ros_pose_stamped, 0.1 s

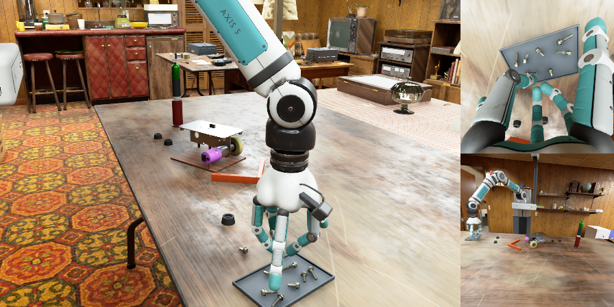R 551 -356 51, 0 1 -100, -56 83 1, 11, tips 0 -14 144, 102 -33 138, 8 11 145, -8 10 145, -102 -33 138. Base. Camera 230 -858 437, 38 86 -35, 92 -40 0
pose: {position: {x: 0.5512, y: -0.3565, z: 0.0513}, orientation: {x: -0.295, y: 0.955, z: 0.004, w: 0.000}}
gripper: {position: 0.0108}
thumb: {thumb_x: 0.0000, thumb_y: -0.0135, thumb_z: 0.1441}
index: {index_x: 0.1024, index_y: -0.0331, index_z: 0.1381}
middle: {middle_x: 0.0083, middle_y: 0.0110, middle_z: 0.1446}
ring: {ring_x: -0.0075, ring_y: 0.0104, ring_z: 0.1446}
little: {little_x: -0.1024, little_y: -0.0334, little_z: 0.1379}
base: {forward: 0.0000, left: 0.0000, turn_left: 0.000}

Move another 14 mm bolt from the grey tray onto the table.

pose: {position: {x: 0.5522, y: -0.3617, z: 0.0532}, orientation: {x: -0.305, y: 0.952, z: 0.001, w: -0.003}}
gripper: {position: 0.0115}
thumb: {thumb_x: 0.0000, thumb_y: -0.0152, thumb_z: 0.1452}
index: {index_x: 0.1047, index_y: -0.0338, index_z: 0.1358}
middle: {middle_x: 0.0093, middle_y: 0.0125, middle_z: 0.1456}
ring: {ring_x: -0.0087, ring_y: 0.0121, ring_z: 0.1457}
little: {little_x: -0.1049, little_y: -0.0339, little_z: 0.1354}
